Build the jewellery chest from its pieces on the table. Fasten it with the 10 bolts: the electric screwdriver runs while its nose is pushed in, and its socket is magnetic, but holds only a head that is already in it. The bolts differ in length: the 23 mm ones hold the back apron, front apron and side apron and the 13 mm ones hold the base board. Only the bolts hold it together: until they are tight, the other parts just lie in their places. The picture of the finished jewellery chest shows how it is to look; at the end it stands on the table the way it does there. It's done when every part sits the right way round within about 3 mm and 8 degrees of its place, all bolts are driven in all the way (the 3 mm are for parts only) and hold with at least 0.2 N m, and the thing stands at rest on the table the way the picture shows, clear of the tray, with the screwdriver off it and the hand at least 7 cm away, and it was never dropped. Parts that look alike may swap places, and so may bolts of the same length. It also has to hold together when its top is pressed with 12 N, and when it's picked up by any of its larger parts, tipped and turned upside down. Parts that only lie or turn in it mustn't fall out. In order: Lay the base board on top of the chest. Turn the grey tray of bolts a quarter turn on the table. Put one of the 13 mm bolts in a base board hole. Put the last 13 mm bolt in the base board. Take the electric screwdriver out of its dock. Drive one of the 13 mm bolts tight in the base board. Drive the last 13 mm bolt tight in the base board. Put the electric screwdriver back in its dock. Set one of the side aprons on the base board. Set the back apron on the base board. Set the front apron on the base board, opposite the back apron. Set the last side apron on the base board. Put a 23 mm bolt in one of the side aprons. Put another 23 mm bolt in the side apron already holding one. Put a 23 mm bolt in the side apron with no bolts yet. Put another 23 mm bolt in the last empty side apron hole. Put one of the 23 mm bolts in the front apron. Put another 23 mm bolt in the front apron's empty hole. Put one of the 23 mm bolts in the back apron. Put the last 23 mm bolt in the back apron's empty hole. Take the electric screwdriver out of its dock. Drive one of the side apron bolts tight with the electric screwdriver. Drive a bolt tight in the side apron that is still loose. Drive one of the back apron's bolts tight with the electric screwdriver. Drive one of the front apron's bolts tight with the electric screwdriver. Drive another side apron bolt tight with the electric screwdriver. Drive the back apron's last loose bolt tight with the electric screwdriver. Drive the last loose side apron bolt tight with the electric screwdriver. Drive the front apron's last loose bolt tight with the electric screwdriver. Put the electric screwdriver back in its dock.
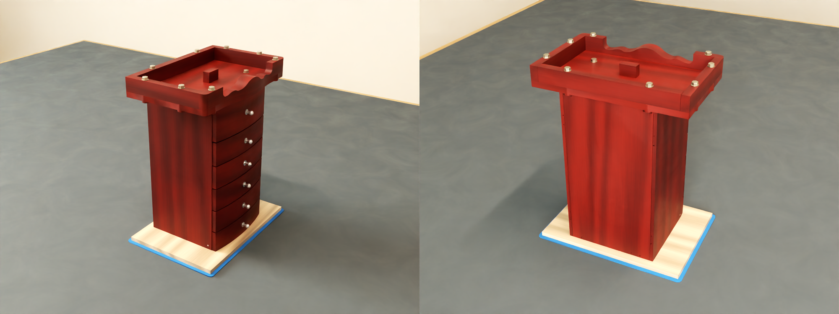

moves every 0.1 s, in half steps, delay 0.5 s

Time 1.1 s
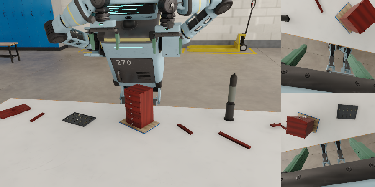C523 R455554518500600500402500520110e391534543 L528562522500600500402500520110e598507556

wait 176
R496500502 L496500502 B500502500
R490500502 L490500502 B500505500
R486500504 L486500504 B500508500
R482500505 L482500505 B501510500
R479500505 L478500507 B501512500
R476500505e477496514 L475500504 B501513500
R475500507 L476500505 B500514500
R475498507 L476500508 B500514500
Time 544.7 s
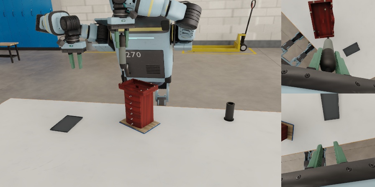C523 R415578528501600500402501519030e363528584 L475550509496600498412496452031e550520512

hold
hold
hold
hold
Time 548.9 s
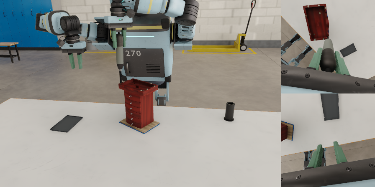C523 R415578528501600500402501519030e363527585 L473549502496600498412495452032e548516513

hold
hold
hold
hold
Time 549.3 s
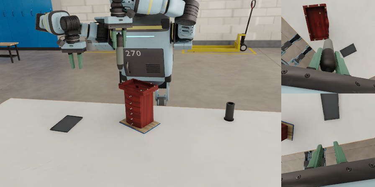C523 R415578528501600500402501519030e363527585 L473549502496600497412495452032e548516513

Le489536488
L499510499
hold
L497512497
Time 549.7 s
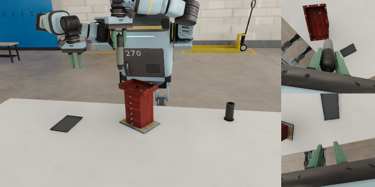C523 R415578528501600500402501519030e363527585 L473549502496600497412495452032e549516513

hold
hold
hold
hold
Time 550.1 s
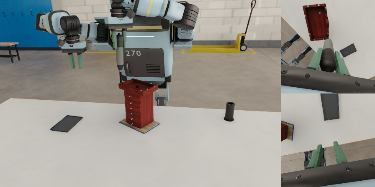C523 R415578528501600500402501519030e363527585 L473549502496600497412495452032e547520512

hold
hold
hold
hold
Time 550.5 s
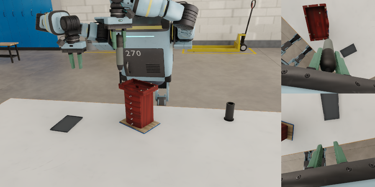C523 R415578528501600500402501519030e363527585 L473549502497600498412496452032e547520512

L499510499
L499512499
hold
hold
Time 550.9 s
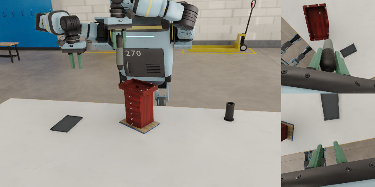C523 R415578528501600500402501519030e363527585 L473550502497600498412496452032e547520512

hold
hold
hold
hold
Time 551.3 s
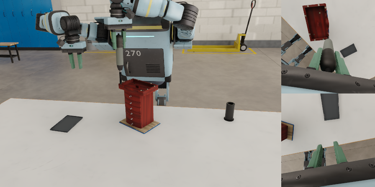C523 R415578528501600500402501519030e363527585 L473550502497600498412496452032e547520512

hold
hold
L500512500
hold
